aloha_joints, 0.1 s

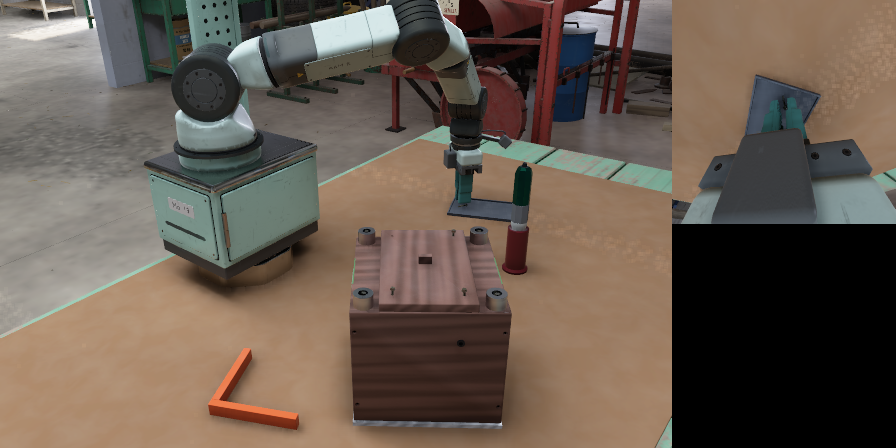R joints -41 75 44 82 -62 49 -124, 217 482 31, 0 0 -100, -76 64 0, 11. Camera 890 -694 634, -61 66 -45, 75 66 -4
[-0.712, 1.303, 0.769, 1.432, -1.077, 0.864, -2.167, 0.12]

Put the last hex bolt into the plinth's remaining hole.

[-0.715, 1.312, 0.764, 1.428, -1.082, 0.857, -2.165, 0.12]
